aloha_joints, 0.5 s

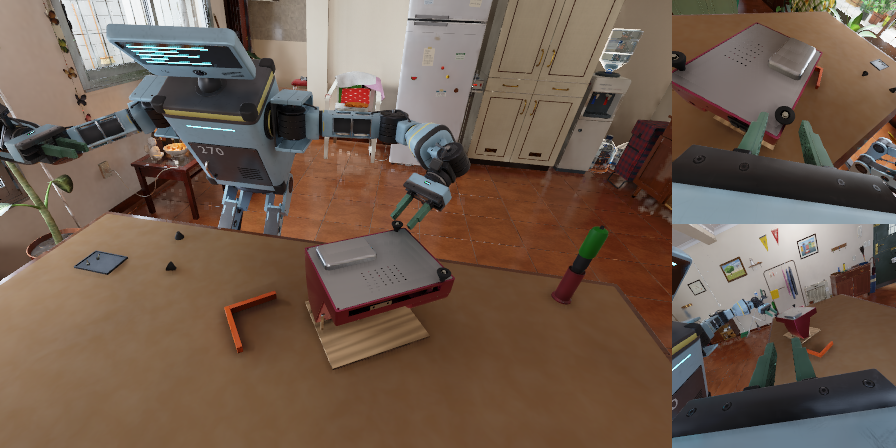R joints 96 48 -45 95 -38 59 -50, 539 -130 355, 0 100 -7, 99 -1 -11, 22. L joints 117 103 -86 74 -36 72 -77, 418 646 210, 63 -53 -58, -64 -77 0, 44. Torso joints 352. Base. Camera 1137 600 649, -82 -15 -55, -20 98 3
[2.047, 1.791, -1.508, 1.299, -0.636, 1.263, -1.336, 0.40, 1.672, 0.834, -0.790, 1.666, -0.664, 1.031, -0.877, 0.20, 0.352, 0.000, 0.000, 0.000]

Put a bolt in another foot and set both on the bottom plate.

[2.023, 1.828, -1.320, 1.407, -0.669, 1.341, -0.976, 0.40, 1.836, 0.906, -0.987, 1.813, -0.869, 1.060, -0.501, 0.27, 0.352, 0.000, 0.000, 0.000]
